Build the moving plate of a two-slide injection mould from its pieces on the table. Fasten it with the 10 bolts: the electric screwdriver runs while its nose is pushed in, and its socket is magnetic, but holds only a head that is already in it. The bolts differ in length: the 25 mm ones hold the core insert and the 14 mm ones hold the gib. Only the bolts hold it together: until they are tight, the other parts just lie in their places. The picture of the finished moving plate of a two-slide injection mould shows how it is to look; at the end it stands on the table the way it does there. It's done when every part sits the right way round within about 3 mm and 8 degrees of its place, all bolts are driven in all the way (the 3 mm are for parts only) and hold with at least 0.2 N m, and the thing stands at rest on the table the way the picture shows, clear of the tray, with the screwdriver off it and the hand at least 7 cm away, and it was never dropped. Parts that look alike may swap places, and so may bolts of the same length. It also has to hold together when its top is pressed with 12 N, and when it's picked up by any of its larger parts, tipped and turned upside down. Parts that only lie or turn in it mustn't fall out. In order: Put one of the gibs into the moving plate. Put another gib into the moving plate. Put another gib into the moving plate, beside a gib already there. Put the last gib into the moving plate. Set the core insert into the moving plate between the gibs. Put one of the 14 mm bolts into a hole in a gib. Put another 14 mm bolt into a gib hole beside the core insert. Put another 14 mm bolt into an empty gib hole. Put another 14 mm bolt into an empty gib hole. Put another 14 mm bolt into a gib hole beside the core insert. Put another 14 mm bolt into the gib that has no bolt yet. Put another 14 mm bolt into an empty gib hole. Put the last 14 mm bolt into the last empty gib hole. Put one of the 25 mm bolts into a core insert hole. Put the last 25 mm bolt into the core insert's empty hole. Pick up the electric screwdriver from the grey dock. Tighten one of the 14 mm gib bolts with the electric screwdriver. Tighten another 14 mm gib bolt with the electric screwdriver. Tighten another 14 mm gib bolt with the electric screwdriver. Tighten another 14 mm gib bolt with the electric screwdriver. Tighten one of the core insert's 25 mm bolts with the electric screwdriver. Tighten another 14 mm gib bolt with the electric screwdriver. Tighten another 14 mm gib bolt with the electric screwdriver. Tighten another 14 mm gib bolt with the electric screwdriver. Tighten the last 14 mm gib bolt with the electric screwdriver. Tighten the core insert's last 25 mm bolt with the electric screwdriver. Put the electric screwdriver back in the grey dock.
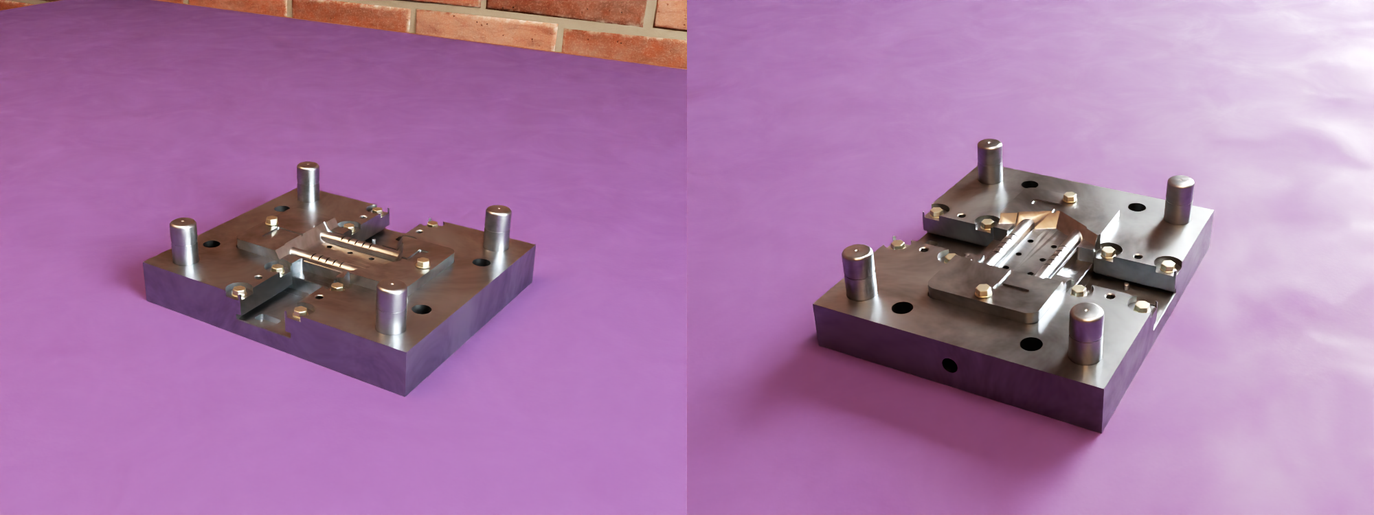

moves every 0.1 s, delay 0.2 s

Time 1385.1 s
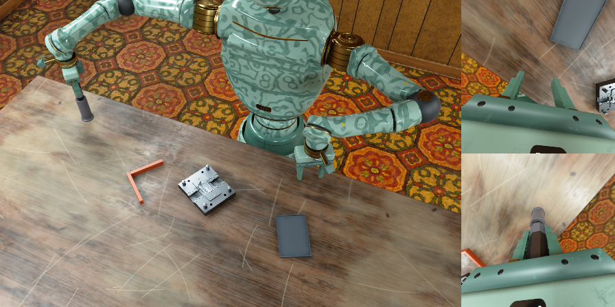C550 R355782559500600499466501594029e400726615 L556788462500600500401500489055e626722475

hold
hold
hold
R500500502501500500527
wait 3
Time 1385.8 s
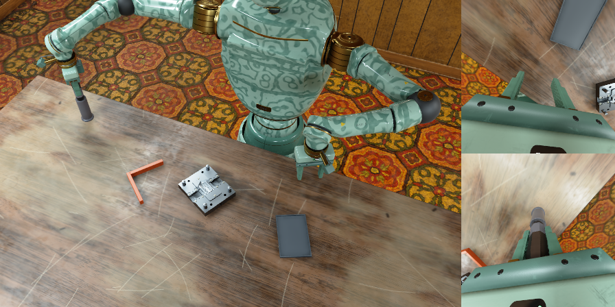C550 R355782560500600500465500594056e400726615 L556788462500600500401500489055e626722475

R501498500
R501492500
R500484500
R500471500
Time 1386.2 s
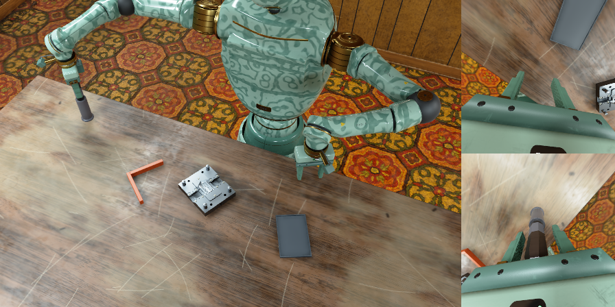C550 R355782560500600500465500594056e400726615 L556788462500600500401500489055e626722475

R500460500
R501455500
R501455500
R501465500
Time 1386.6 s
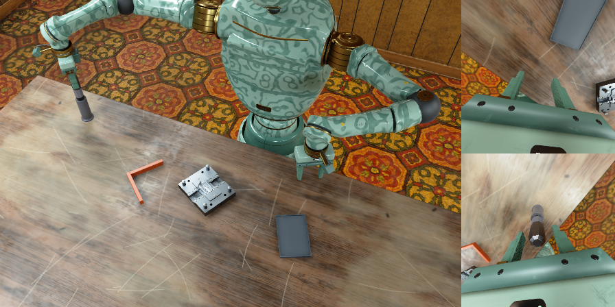C550 R355769560500600500465500594056e400725614 L556788463500600500401500489055e626722475

R500478500
R500489501
R500496501
hold
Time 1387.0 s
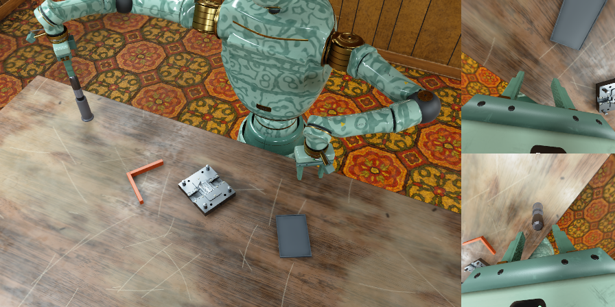C550 R355756560500600500465500594056e399722612 L556788462500600500401500489055e626722475

hold
hold
hold
hold
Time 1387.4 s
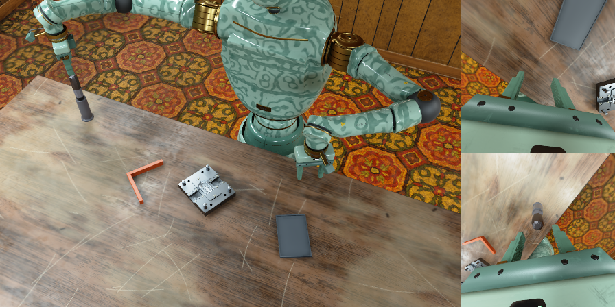C550 R355756560500600500465500594056e399722611 L556788463500600500401500489055e626722475

hold
hold
hold
hold
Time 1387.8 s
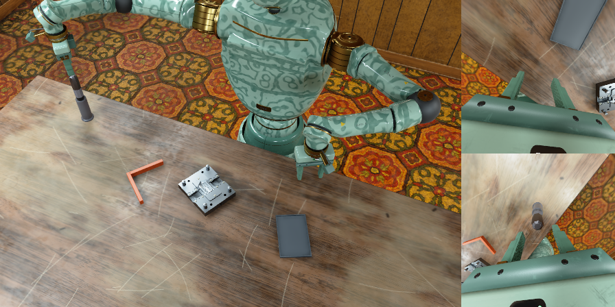C550 R355756560500600500465500594056e399722611 L556788463500600500401500489055e626722475

done
